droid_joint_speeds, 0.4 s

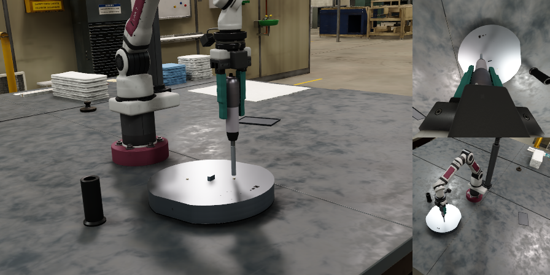R joints 4 29 85 -22 79 -17, 437 -34 207, -1 0 -100, -17 -99 0, 35. Camera 1169 -741 435, -73 63 -27, 66 75 -5

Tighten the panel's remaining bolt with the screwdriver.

[0.00, 0.01, 0.01, 0.01, -0.03, 0.01, 0.68]
